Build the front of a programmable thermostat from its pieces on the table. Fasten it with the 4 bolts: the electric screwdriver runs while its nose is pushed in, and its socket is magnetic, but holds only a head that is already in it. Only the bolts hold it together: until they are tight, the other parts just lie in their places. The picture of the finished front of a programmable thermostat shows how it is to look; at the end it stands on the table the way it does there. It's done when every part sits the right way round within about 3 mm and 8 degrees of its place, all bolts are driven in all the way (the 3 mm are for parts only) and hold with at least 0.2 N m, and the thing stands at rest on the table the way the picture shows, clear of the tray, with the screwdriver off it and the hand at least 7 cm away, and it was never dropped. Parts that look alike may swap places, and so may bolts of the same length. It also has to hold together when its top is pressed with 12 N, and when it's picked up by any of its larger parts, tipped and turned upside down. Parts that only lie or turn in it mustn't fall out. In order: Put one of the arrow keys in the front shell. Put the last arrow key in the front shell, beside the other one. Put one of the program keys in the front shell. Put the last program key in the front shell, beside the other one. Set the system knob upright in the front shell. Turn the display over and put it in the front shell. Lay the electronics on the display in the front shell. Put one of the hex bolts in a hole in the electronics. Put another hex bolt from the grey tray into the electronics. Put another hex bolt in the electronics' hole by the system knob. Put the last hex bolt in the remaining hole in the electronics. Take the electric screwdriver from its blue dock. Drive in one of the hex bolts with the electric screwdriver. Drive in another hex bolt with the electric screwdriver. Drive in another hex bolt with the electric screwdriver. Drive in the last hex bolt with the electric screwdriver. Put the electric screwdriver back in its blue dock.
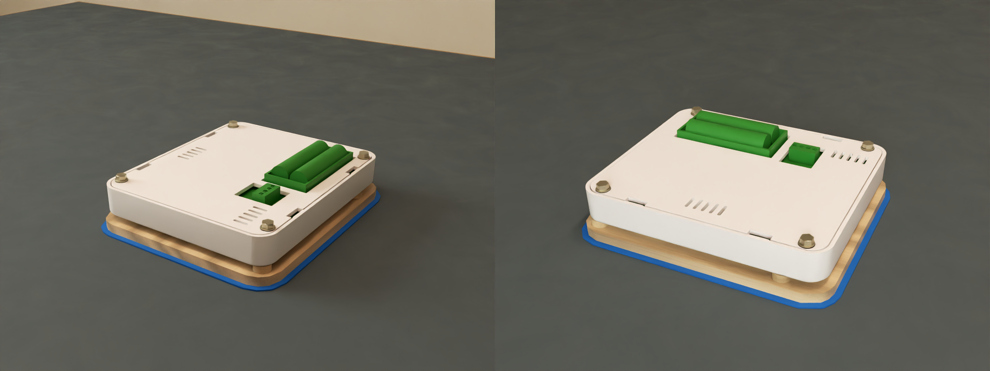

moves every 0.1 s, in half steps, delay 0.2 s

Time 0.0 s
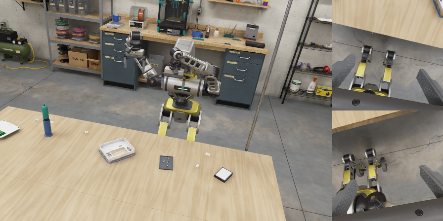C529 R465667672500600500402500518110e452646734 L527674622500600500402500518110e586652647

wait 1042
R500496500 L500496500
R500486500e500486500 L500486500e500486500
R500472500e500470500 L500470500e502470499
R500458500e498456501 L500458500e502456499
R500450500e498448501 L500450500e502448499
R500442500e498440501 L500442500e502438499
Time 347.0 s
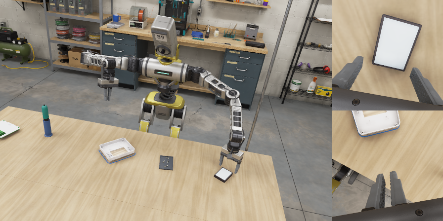C529 R432696611496598480419485443011e388658676 L613751543501600500421501562084e616675612

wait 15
L499504498
L497506497
L494512496500502500500
L489518494
L486524493502504499500
L489526494
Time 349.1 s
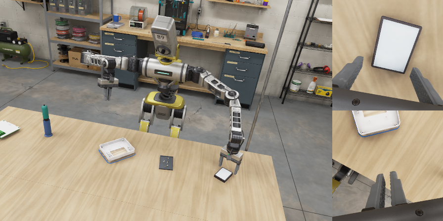C529 R432696611496598480419485443011e388658676 L612754542501600500422501562084e615676611

L492522497
L497516499
L500510500
hold
hold
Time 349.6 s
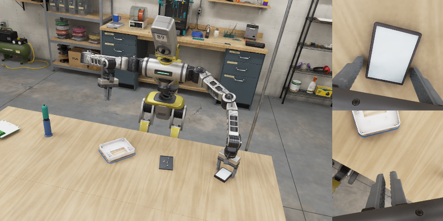C529 R432696611496598480419485443011e388658676 L610759541501600501423500563084e611679609

L500498500500500500476
hold
L500500500
hold
hold
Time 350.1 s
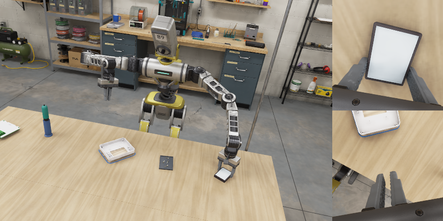C529 R432696611496598480419485443011e388658676 L610759541501600500423500563068e611679609

hold
L500500500500500500490
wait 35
L500498500
L500492500
L501482502
L499468503
R502502499499502498500 L491456506502502504500
R508504493499506492500 L477452512502504510500e522470513
R515510483498510484500 L459456521502506516500
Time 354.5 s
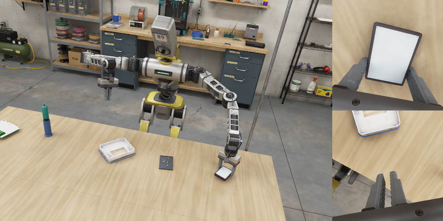C529 R432697611496598480419485444011e388658676 L609753542500600501423500564068e614676610

R527518472499518470500 L439466531503508524500
R538524461498526458500 L419476539505510533500
R550528452501532448500 L405482547505512539500
R554532446502536441500 L396484553506514541500
R555532443507536437500e501518487 L392484552505514543500e518506518
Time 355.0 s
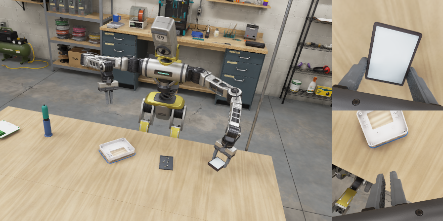C529 R438701604517596478410507457011e388661674 L594745549480598503429483569068e621673616

R554532446511534437506 L390484549503514544500
R556530451515532436500 L392484548503512544500
R560530463519530436521 L393484550500512543500
R561528480522526437500 L395484551498512544500e509516511
R561526495526524436523e504540494 L397482555498510544500
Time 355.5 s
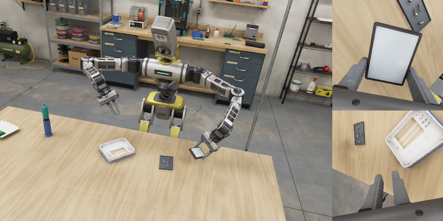C529 R453709591560576475420559489030e389668669 L566740562446583511450457575068e625676621

R562524509529520434500 L397480555498510544500
R563524518533516437524 L398478552496510545500
R561528523535510438500e512574502 L398482548496508545500
R559524524534506439518e519590505 L398480548496506545500
R557522524533502443500e526596507 L397478550495506545500e483558505
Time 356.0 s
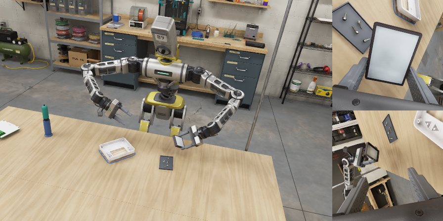C529 R470716591589538477466592522080e391682668 L539735577419556516477445580068e625682622

R553518519531500453509e535588505 L398474552495504545500e477576512
R552516511523498465500 L403476552494504543500e469590519
R550512506516498476500e533558495 L407476548493502542500e460596523
R542506498508498488500 L418482542493502537500e455592527
R535504497e522534495 L434486535496500532500e456582529
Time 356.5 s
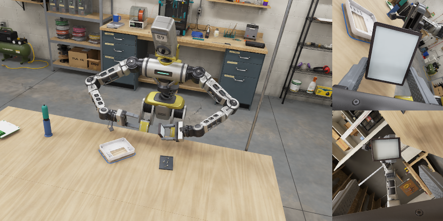C529 R484721596598503482506588546107e399703668 L512729590404521518504445584068e618702625

R524500495500500500500 L456490524498500522500
R516502498 L472494516499500513500e476534514
Re504508500 L487496505
hold
hold
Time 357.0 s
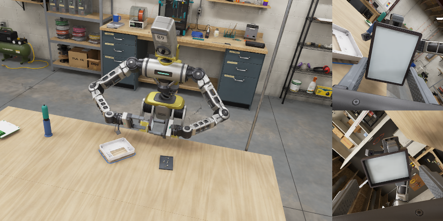C529 R491722595598500482509587549107e403708667 L498726597402500518516450585068e610716630

hold
hold
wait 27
R504500498
R508498499
R516496498e512514502
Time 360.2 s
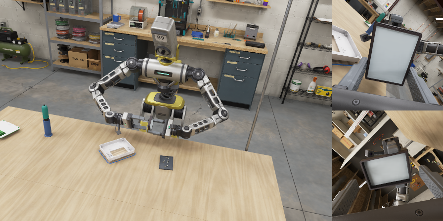C529 R491722595598500482509587549107e403708667 L498726597402501518515450585068e610716630

R523496497
R527498498500502500500e519522499
R526498496
R521498498
R514498497e512512497
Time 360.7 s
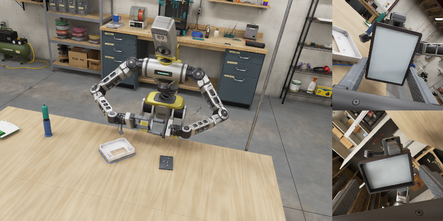C529 R497721595598500482509587549107e407713666 L498726597402501518515450585068e610716630

R508500499
hold
hold
R500500500500500500480
hold
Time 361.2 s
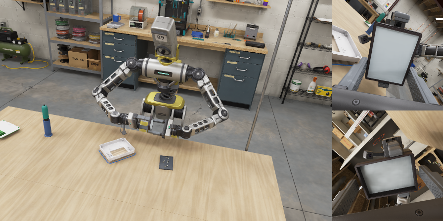C529 R499721594598500481509587549107e408714666 L498726597402501518515450585068e610716630

hold
hold
hold
R499500498500500500492
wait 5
L501500502500500500508
hold
